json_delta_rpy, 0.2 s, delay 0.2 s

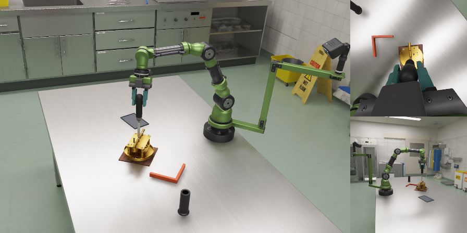R 376 -305 293, 27 7 -96, 22 -98 -1, 38. Camera 1715 333 1079, -82 -28 -50, -36 93 7

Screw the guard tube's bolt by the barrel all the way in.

{"arm": {"position": {"x": 0.1, "y": 0.0, "z": -3.0}, "rotation": {"roll": -0.4, "pitch": 0.2, "yaw": 0.0}, "grip": 0.00}}
